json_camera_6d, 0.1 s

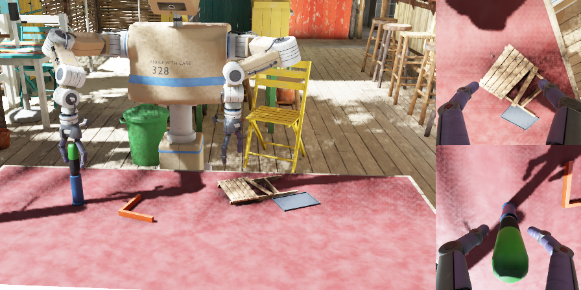R -504 59 1634, -1 93 37, 84 21 -51, 64, tips 0 -41 146, 0 40 146. L 53 35 1728, 0 93 37, 50 -32 80, 100, tips 0 58 146, 0 -58 147. Base. Camera 828, 0 -93 -37
{"right": {"position": [-0.504, 0.059, 1.634], "rotation": [0.550, -0.304, 0.778, 0.835, 0.209, -0.509], "gripper": 0.064, "thumb": [0.000, -0.041, 0.146], "index": [0.000, 0.040, 0.146]}, "left": {"position": [0.053, 0.035, 1.728], "rotation": [-0.865, -0.191, 0.465, 0.502, -0.320, 0.803], "gripper": 0.100, "thumb": [0.000, 0.058, 0.146], "index": [0.000, -0.058, 0.147]}, "base": [0.000, 0.000, 0.000]}

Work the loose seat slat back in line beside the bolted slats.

{"right": {"position": [-0.504, 0.021, 1.618], "rotation": [0.549, -0.307, 0.777, 0.836, 0.209, -0.508], "gripper": 0.064, "thumb": [0.000, -0.041, 0.146], "index": [0.000, 0.041, 0.146]}, "left": {"position": [0.053, 0.035, 1.728], "rotation": [-0.865, -0.192, 0.464, 0.502, -0.319, 0.804], "gripper": 0.100, "thumb": [0.000, 0.059, 0.146], "index": [0.000, -0.058, 0.147]}, "base": [0.000, 0.000, 0.000]}
